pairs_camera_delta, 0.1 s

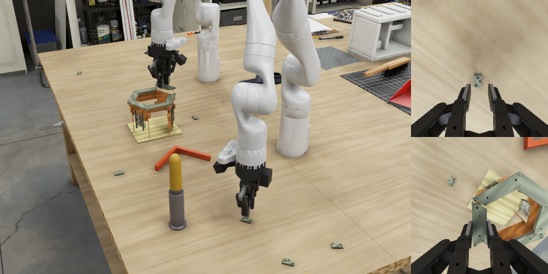R -147 -199 1617, -2 85 53, -59 42 -69, 22. L 112 178 1211, 0 86 51, 41 -47 78, 30. Camera 827, 0 -86 -51

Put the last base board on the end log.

R: position x=+0 y=+5 z=+4 rotation rx=-0.4 ry=+0.1 rz=+0.0 grip=-22
